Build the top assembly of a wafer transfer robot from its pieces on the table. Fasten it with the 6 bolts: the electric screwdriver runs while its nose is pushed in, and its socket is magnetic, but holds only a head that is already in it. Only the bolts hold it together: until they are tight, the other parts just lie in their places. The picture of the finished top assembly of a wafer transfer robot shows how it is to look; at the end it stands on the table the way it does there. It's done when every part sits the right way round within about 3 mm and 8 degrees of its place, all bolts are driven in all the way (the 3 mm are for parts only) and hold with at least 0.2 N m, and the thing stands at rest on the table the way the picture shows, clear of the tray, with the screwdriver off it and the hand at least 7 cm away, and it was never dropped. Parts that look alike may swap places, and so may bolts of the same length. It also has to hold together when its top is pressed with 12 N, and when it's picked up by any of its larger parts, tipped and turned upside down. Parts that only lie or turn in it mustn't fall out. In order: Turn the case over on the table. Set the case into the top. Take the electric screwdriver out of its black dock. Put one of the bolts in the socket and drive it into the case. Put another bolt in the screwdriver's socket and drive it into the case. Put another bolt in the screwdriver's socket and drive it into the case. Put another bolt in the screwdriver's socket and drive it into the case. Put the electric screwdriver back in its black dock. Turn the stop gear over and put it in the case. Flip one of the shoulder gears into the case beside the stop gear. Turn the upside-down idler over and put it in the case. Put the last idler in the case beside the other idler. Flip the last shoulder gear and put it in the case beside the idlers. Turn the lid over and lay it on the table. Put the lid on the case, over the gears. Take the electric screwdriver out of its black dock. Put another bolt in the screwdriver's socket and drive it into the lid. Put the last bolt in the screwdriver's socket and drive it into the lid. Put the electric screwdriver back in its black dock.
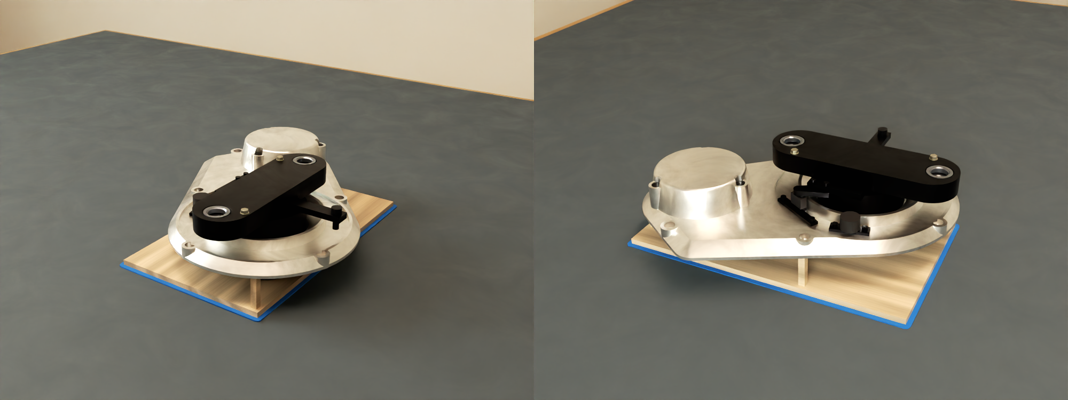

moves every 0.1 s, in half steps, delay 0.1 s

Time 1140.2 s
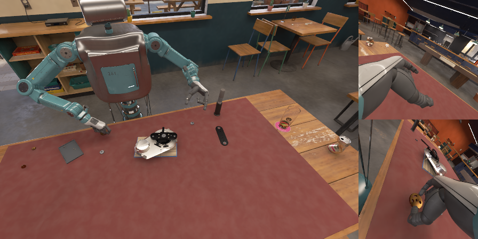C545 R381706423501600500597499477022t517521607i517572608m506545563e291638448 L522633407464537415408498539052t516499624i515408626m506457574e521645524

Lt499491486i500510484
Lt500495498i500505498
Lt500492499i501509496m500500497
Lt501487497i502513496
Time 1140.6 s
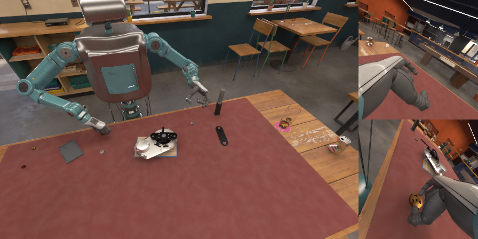C545 R381706423501600500597499477022t517521607i517572608m506545563e291638448 L522633407464537415408498539034t515486611i515419615m506457574e521645524

Lt501486493i502517491m500500497
Li501509495m500500497
Lt500509499i499493497m500500499
Lt500512499i499488497m500500504
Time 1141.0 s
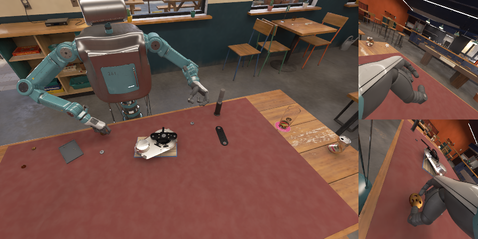C545 R381706423501600500597499477022t517521607i517572608m506545563e291638448 L522633407464537415408498539013t516473608i517434611m506456571e521645524

Lt499512501i498488499
Lt499506501
hold
Li500499501
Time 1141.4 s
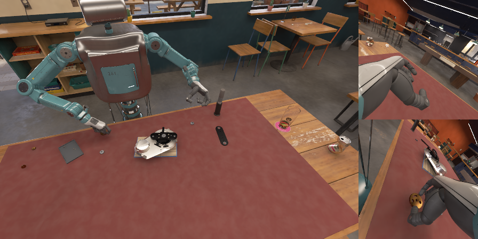C545 R381706423501600500597499477022t517521607i517572608m506545563e291638448 L522633407464537415408498539032t515485609i516421609m506457574e521645524

hold
hold
hold
hold
hold
hold
Ri501493497
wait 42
R502494498502502500500 L496502500
R502484496508506501500 L486504501
R505476492514510503500 L478508502500502500500
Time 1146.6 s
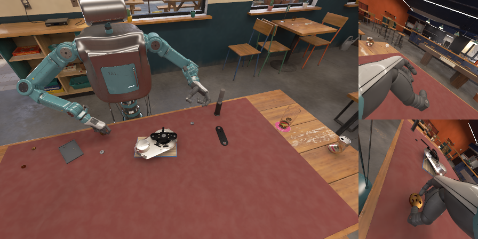C545 R381705423501600501597499477022t517521607i517572608m506545563e291638448 L522633407464537415408498539033t515486609i516420610m506456574e521645524

R507478491522514504500 L472512502500504500500
R511480491528518504500 L466514501500506500500
R513482489532520507500 L458516502500506500500
R513482487534520507500 L450518504500506500500
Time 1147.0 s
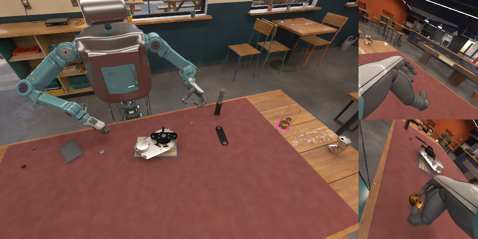C545 R382701421499599515594506468022t517521607i517572608m506545563e293638445 L516635408462538416409498541033t515486609i516420610m506456574e519648524

R511480487532520507500 L448520504500508500500
R511482487532520507500 L446520501500508500500
R513484485532520507500 L444522503500508500500e482518500
R515486485534520507500 L444524503500510500500
